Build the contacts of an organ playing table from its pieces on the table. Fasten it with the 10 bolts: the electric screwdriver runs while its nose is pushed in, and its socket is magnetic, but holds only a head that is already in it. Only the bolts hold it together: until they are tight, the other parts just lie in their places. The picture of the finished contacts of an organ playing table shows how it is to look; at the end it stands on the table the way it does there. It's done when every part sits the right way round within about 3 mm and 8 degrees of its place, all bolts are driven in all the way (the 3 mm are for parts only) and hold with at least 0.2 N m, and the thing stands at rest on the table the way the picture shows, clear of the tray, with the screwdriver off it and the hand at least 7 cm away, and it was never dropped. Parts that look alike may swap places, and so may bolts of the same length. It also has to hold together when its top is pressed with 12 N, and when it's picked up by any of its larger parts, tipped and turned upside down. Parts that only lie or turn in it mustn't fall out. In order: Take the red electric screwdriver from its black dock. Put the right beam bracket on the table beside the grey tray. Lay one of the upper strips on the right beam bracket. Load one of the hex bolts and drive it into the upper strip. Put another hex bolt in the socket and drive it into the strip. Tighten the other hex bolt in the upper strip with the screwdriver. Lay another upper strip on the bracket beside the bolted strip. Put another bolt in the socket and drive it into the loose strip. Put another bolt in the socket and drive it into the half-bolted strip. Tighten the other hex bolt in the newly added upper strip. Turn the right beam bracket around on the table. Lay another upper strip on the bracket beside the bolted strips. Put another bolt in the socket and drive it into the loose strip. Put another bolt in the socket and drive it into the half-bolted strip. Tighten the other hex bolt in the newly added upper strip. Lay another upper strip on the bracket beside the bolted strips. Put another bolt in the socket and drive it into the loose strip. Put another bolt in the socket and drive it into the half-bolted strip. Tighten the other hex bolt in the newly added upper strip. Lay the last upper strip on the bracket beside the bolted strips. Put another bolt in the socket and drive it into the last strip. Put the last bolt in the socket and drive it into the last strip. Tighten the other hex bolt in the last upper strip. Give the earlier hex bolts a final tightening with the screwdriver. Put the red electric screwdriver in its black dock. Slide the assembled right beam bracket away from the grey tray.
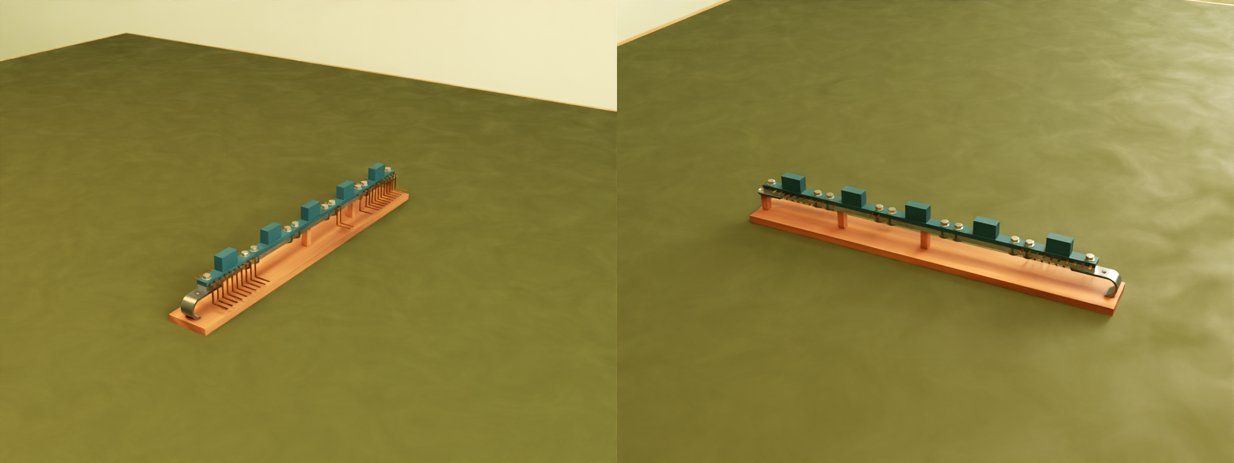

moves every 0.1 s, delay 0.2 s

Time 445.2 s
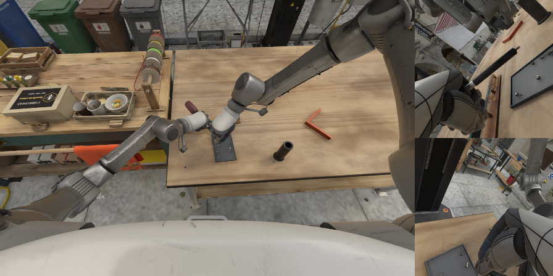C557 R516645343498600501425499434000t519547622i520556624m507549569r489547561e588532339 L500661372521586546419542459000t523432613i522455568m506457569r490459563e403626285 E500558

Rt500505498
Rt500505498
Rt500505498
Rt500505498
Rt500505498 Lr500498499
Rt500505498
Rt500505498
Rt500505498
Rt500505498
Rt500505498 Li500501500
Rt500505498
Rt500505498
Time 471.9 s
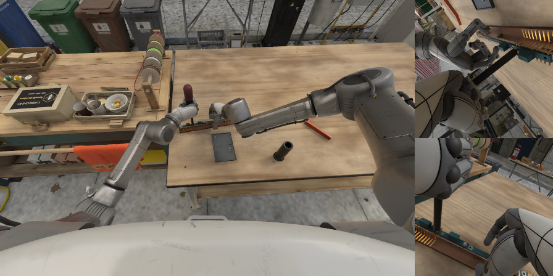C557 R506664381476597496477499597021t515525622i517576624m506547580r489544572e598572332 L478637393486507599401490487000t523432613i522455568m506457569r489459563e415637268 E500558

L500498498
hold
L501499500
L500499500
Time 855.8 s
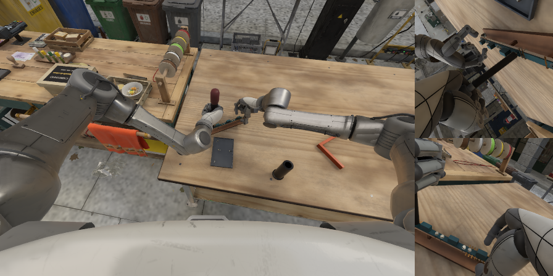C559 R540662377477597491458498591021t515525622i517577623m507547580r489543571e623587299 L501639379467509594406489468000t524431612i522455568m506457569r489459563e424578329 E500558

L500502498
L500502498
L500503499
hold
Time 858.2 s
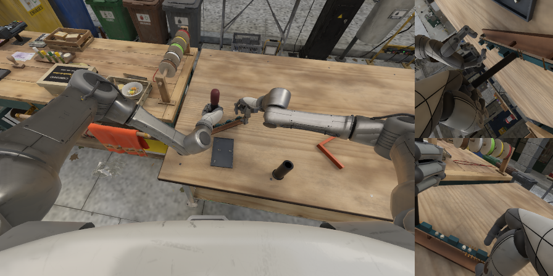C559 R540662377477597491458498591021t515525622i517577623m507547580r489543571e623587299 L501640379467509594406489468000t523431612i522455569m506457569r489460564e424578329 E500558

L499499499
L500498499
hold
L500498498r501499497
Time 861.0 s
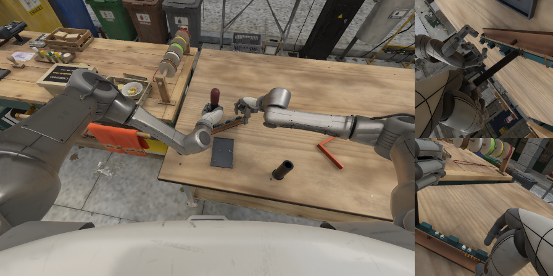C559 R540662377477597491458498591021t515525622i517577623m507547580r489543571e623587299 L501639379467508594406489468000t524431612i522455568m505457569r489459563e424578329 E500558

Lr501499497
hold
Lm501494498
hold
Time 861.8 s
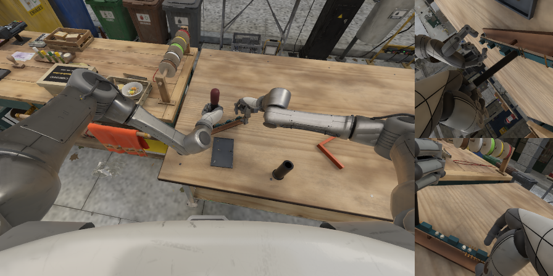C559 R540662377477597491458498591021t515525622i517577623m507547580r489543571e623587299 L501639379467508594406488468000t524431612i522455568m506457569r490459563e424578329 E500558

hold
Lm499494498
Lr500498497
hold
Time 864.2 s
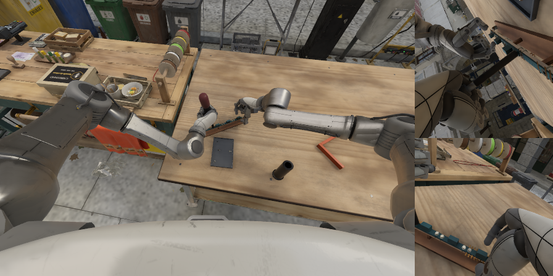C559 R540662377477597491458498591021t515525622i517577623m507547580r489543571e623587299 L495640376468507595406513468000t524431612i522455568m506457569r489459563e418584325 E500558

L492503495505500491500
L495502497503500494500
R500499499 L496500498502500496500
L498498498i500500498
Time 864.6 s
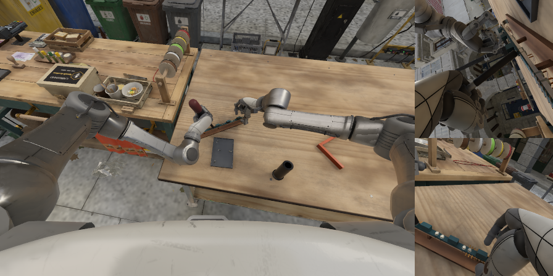C559 R540662377477597491458498591021t515525622i517577623m507547580r489543571e623587299 L492642375469504595410531469000t524431612i522455568m506457569r489460563e416590321 E500558

L498495498
L498493498
L499493499e501495503
L499495499
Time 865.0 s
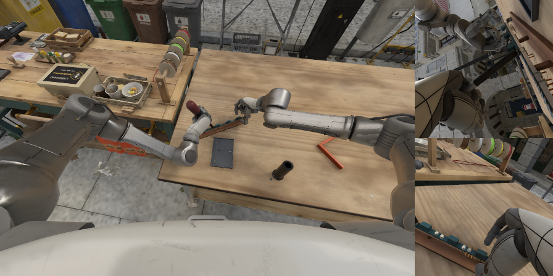C559 R540662377477597491458498591021t515525622i517577623m507547580r489543571e623587299 L491641374469503595411535470000t524431612i522455568m506457569r489460563e415591320 E500558

L499496499
hold
hold
hold
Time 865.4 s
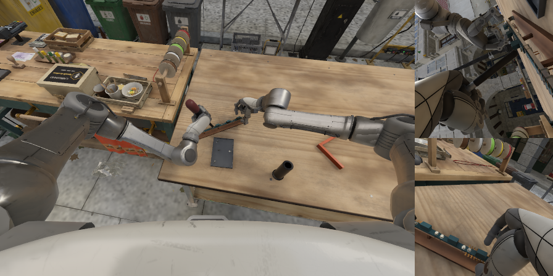C559 R540662377477597491458498591021t515525622i517577623m507547580r489543571e623587299 L490640374469503595411535470000t524431612i522455568m506457569r489460563e415589321 E500558

Lr499498497
hold
hold
Lr500498497
hold
hold
hold
hold
hold
hold
Lm500494498
hold
hold
hold
Li500499499
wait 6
Lr500498498
hold
Li499500498m500493499
hold
hold
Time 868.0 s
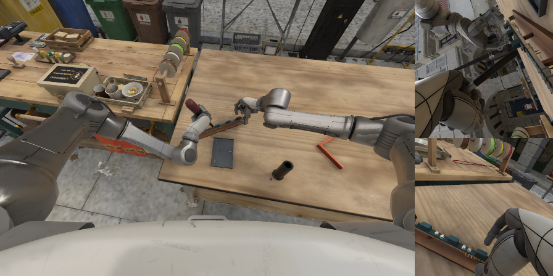C559 R540662377477597491458498591021t515525622i517577623m507547580r489543571e623587299 L490640374469503595411535470000t524431612i522455569m506457569r489459563e415589321 E500558

Lm500494498r500498497
hold
hold
hold
Li500500498
hold
hold
hold
hold
Lr500498496
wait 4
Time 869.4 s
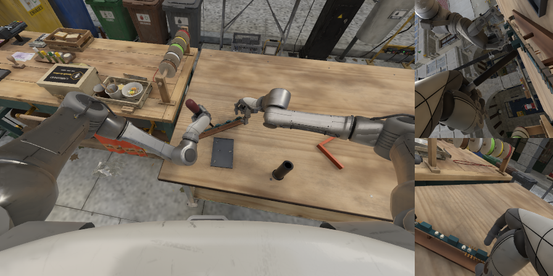C559 R540662377477597491458498591021t515525622i517577623m507547580r489543571e623587299 L490640374469503595411535470000t524431612i522455568m506457569r490459563e415589321 E500558

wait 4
Lr499498497
hold
Lm499494497
hold
hold
L502495500498500502500
L506491501497500505500m500494498
L512488504496500508500
L517488506495500510500
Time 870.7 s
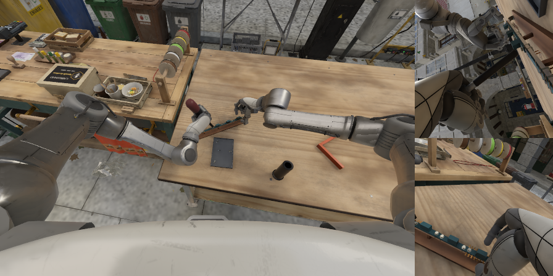C559 R540662377477597491458498591021t515525622i517577623m507547580r489543571e623587299 L491639374469504595411534470000t524431612i522455568m505457568r489459563e415589321 E500558

L520489508494500511500i500500499r500498498e516485512
L522492508494501511500
L522494508494501511500
L522495508494500511500
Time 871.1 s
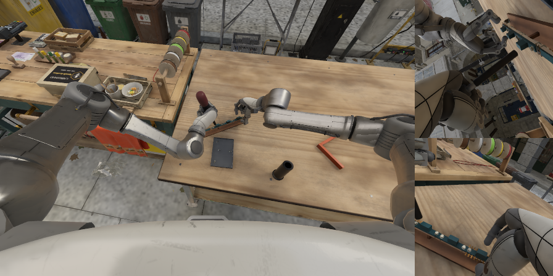C559 R540662377477597491458498591021t515525622i517577623m507547580r489543571e623587299 L497635377468504595407518468000t524431612i522455568m506457568r489459563e419583325 E500558

L522498508494500511500e523489508
L521501507494501511500m500494499
L515504505495501508500
L508506502496500505500r501498497
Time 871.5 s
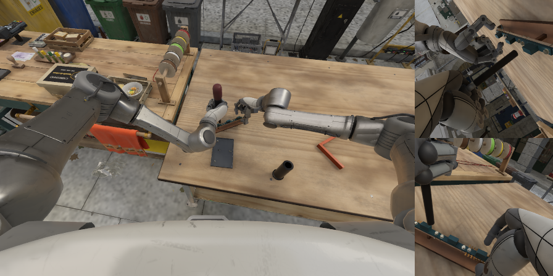C559 R540662377477597491458498591021t515525622i517577623m507547580r489543571e623587298 L507634381467506594405499467000t524431612i522455568m506457568r489459563e428579329 E500558

L502504500
L500502500
Lr500498497
hold
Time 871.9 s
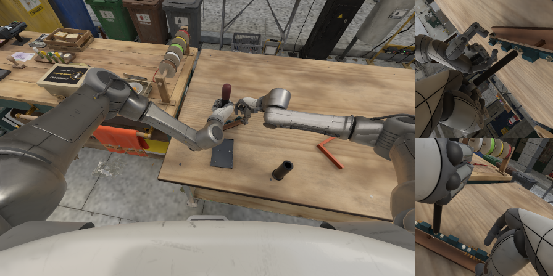C559 R540662377477597491458498591021t515525622i517577623m507547580r489543571e623587298 L511637383467507594406488468000t524431612i522455568m506457569r490459563e433578330 E500558

hold
Lr499498497
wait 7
Lr500498496
hold
hold
hold
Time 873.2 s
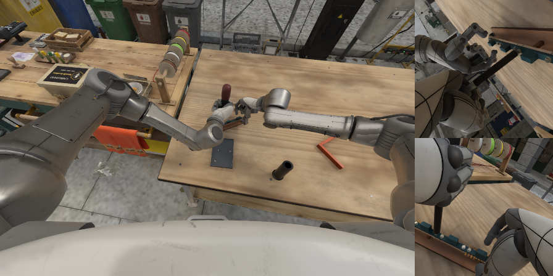C559 R540662377477597491458498591021t515525622i517577623m507547580r489543571e623587298 L512638383467507594406488468000t524431612i522455568m506457569r489459563e433578330 E500558

hold
Li500499498
hold
hold
Lr500498497
Li499500498
hold
hold
hold
hold
hold
hold
hold
Lr499498497
Lm500494498
Li500500499
hold
hold
hold
Lr500498497
hold
hold
hold
hold
Lr500498497
hold
hold
hold
hold
hold
hold
hold
hold
Li500499498
hold
hold
hold
hold
hold
hold
hold
hold
Li500500499
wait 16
Lr500499498
hold
hold
Li499500498
Lr500498497
L498499498
L497499499
L497500499
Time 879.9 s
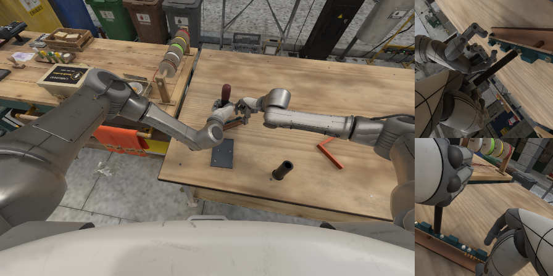C559 R540662377477597491458498591021t515525622i517577623m507547580r489543571e623587298 L512638383467507594406488468000t524431612i522455568m506457569r489459563e433578330 E500558

hold
hold
hold
L500499499
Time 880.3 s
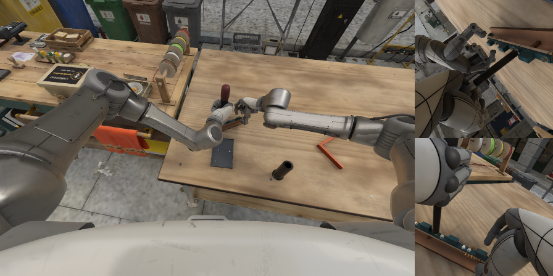C559 R540662377477597491458498591021t515525622i517577623m507547580r489543571e623587298 L511638383467507594406488468000t524431612i522455568m506457569r489459563e432579329 E500558

hold
Li500500498
L499498499
hold
hold
hold
hold
hold
Lm499494498
Li500500499
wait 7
Lm500493498
hold
hold
Lr499498496
hold
Lm500494498
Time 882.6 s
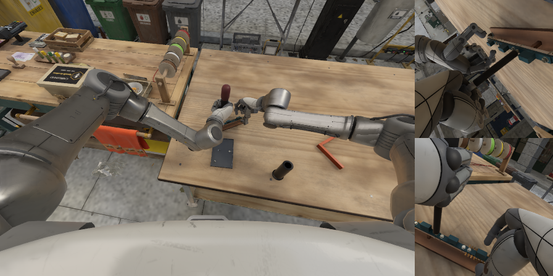C559 R540662377477597491458498591021t515525622i517577623m507547580r489543571e623587298 L511638383467507594406488468000t524431612i522455568m506457569r489459563e433579329 E500558

hold
hold
hold
Lr500498497
Lm501493498
hold
hold
Li500500498
hold
Lm499494498
hold
Lr500498497
hold
hold
hold
Li499500498
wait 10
Li500500499
hold
hold
hold
hold
hold
hold
hold
Li500499499
hold
hold
hold
Lr500499498
hold
hold
Li500500498
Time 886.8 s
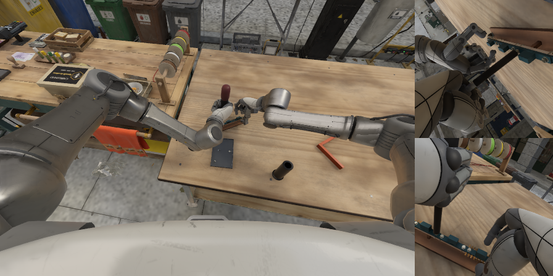C559 R540662377477597491458498591021t515525622i517577623m507547580r489543571e623587298 L511638383467507594406488468000t524431612i522455569m506457569r489459563e433579329 E500558

hold
hold
hold
Lr500498497
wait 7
L499499499500499499500
hold
L499499498
L498499499
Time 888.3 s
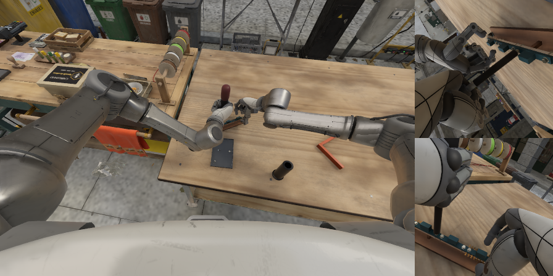C559 R540662377477597491458498591021t515525622i517577623m507547580r489543571e623587298 L511638383467507594406489467000t524431612i522455568m506457569r489459563e433579329 E500558

L498500499i499500498
L499500499
Lr499498496
L499500499
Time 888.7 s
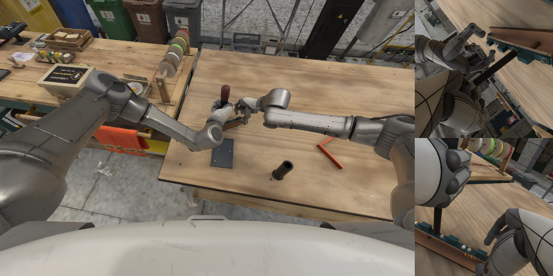C559 R540662377477597491458498591021t515525622i517577623m507547580r489543571e623587298 L511639383466507594406489467000t524431612i522455568m506457569r489459563e433580329 E500558

L499501499
Li500500499
L499501499
hold
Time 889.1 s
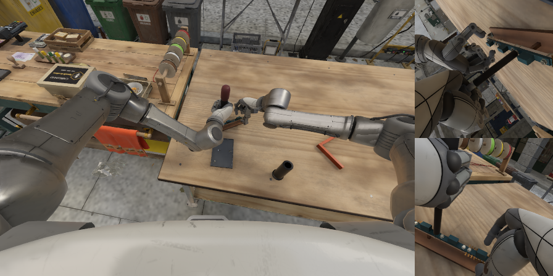C559 R540662377477597491458498591021t515525622i517577623m507547580r489543571e623587299 L511639383466508594406489467000t524431612i522455568m506457569r489459563e433580329 E500558

hold
L499500499r500498497
hold
hold
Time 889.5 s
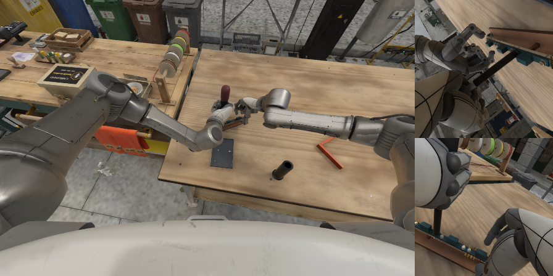C559 R540662377477597491458498591021t515525622i517577623m507547580r489543571e623587299 L511639383466508594406489467000t524431612i522455568m506457569r489459563e433580329 E500558

hold
Lr501498497e504499501
L499501499
hold
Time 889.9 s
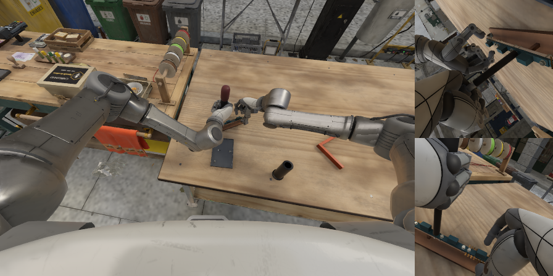C559 R540662377477597491458498591021t515525622i517577623m507547580r489543571e623587299 L511639383466508594406489467000t524431612i522455568m506457569r489459563e433580329 E500558

hold
Lr500499497
hold
hold
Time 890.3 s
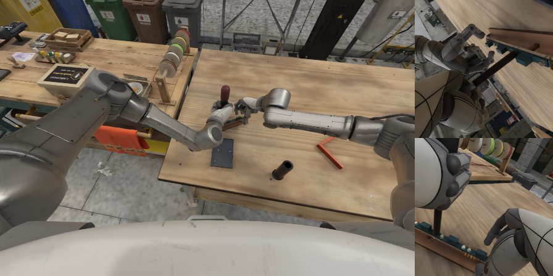C559 R540662377477597491458498591021t515525622i517577623m507547580r489543571e623587299 L511639383467508594406489468000t524431612i522455568m506457569r490459563e433579329 E500558

hold
Lr499499497
hold
hold
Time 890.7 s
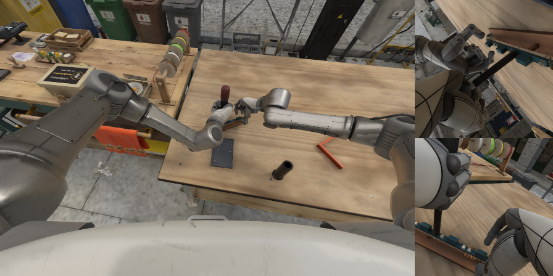C559 R540662377477597491458498591021t515525622i517577623m507547580r489543571e623587299 L511639383467508594406489468000t524431612i522455568m506457569r490459563e433579329 E500558

Lr500498497
hold
Lm500494499
hold
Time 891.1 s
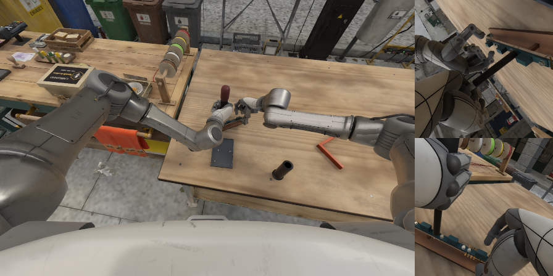C559 R540662377477597491458498591021t515525622i517577623m507547580r489543571e623587299 L511639383467508594406489467000t524431612i522455568m506457569r489459563e433579329 E500558

hold
hold
hold
hold
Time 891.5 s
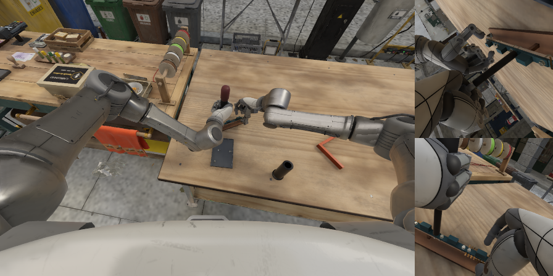C559 R540662377477597491458498591021t515525622i517577623m507547580r489543571e623587299 L511639383467508594406489467000t524431612i522455568m506457569r489459563e433579329 E500558

Li500499499
Lm500494498
hold
hold
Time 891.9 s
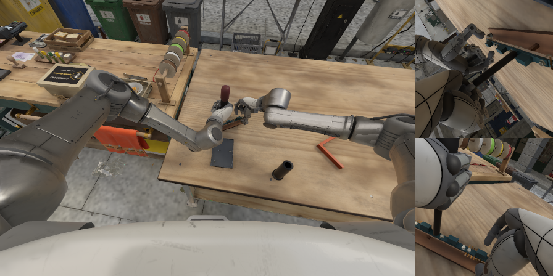C559 R540662377477597491458498591021t515525622i517577623m507547580r489543571e623587299 L511639383467508594406489467000t524431612i522455568m506457569r489459563e433579329 E500558

hold
hold
hold
hold
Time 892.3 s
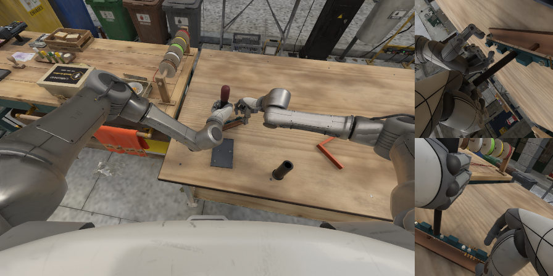C559 R540662377477597491458498591021t515525622i517577623m507547580r489543571e623587299 L511639383467508594406489468000t524431612i522455568m506457569r489459563e433579329 E500558

hold
hold
Li501500498
hold
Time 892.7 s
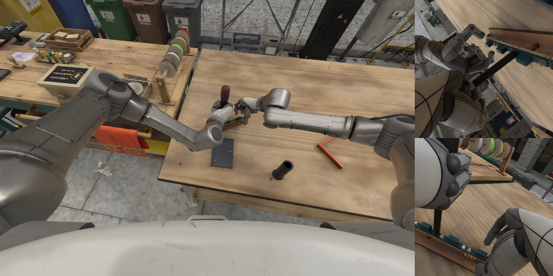C559 R540662377477597491458498591021t515525622i517577623m507547580r489543571e623587299 L511639383467508594406489468000t524431612i522455568m506457569r489459563e433579329 E500558

hold
hold
Li499500498
Lm500494497
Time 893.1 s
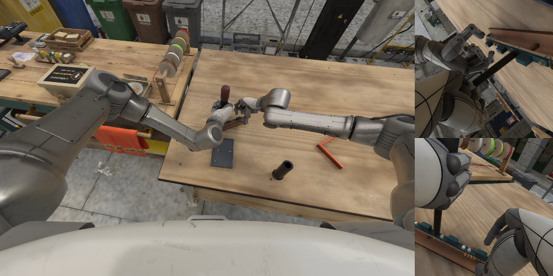C559 R540662377477597491458498591021t515525622i517577623m507547580r489543571e623587299 L511639383467508594406489468000t524431612i523455568m506457569r489459563e433579329 E500558

hold
hold
Li500500499
hold
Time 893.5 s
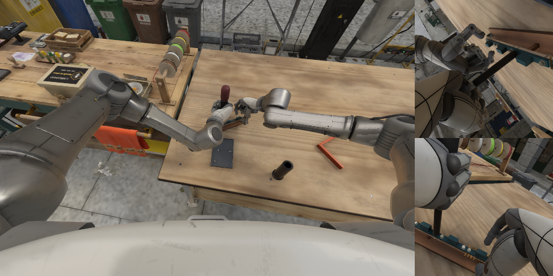C559 R540662377477597491458498591021t515525622i517577623m507547580r489543571e623587299 L511639383467508594406489467000t524431612i522455568m506457568r489459563e433579329 E500558

hold
Lr501498497
hold
Lm500494498
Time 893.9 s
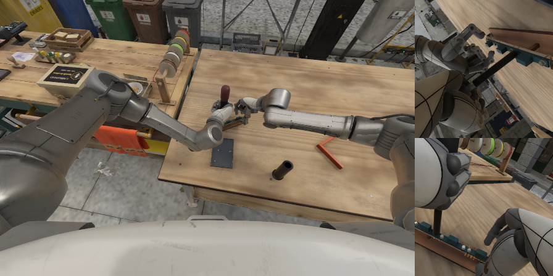C559 R540662377477597491458498591021t515525622i517577623m507547580r489543571e623587299 L511639383467508594406489467000t524431612i522455568m506457568r489459563e433579329 E500558

Lr500498497
hold
hold
hold
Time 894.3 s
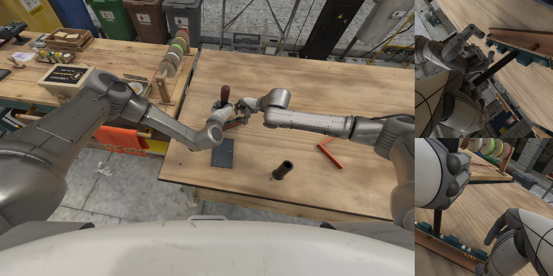C559 R540662377477597491458498591021t515525622i517577623m507547580r489543571e623587299 L511639383467508594406489468000t524431612i522455568m506457568r490459563e433579329 E500558

Lr499498497
Li499499499
Lm500493499
hold
